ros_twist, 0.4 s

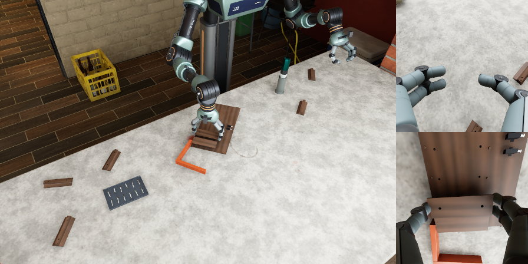R 492 -470 34, -1 2 -100, 76 65 1, 98, tips 0 -59 146, 12 56 147, -12 56 146. L 546 291 162, 69 -12 -71, -17 -99 0, 47, tips 0 33 130, 12 -31 131, -12 -32 131. Base. Camera 1258 -1000 964, -60 38 -70, 53 85 0

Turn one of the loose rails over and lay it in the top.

right_twist: {linear: {x: -0.001, y: 0.000, z: -0.013}, angular: {x: 0.00, y: 0.00, z: 0.00}}
right_gripper: {position: 0.082}
right_thumb: {thumb_x: 0.000, thumb_y: 0.000, thumb_z: 0.000}
right_index: {index_x: 0.000, index_y: 0.000, index_z: 0.000}
right_middle: {middle_x: 0.000, middle_y: 0.000, middle_z: 0.000}
left_twist: {linear: {x: 0.001, y: 0.000, z: 0.000}, angular: {x: 0.00, y: 0.00, z: 0.00}}
left_gripper: {position: 0.048}
left_thumb: {thumb_x: 0.000, thumb_y: 0.000, thumb_z: 0.000}
left_index: {index_x: 0.000, index_y: 0.000, index_z: 0.000}
left_middle: {middle_x: 0.000, middle_y: 0.000, middle_z: 0.000}
cmd_vel: {linear: {x: 0.000, y: 0.000}, angular: {z: 0.000}}
